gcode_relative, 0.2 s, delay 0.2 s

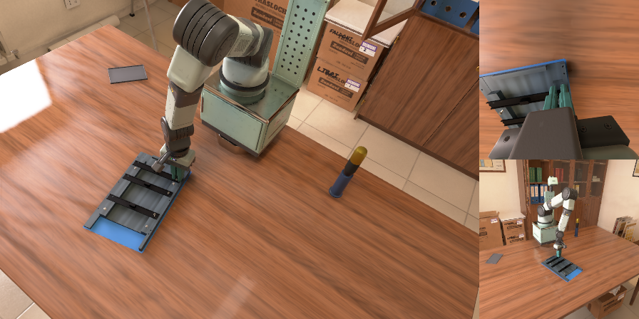R 309 -40 797, 2 1 -100, -24 97 0, 8. Camera 781 397 1703, -56 -28 -78, -57 81 12

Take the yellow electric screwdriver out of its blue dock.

G91 G1 X-0.1 Y0.0 Z2.1 A0.0 B0.0 C0.0 S12.4
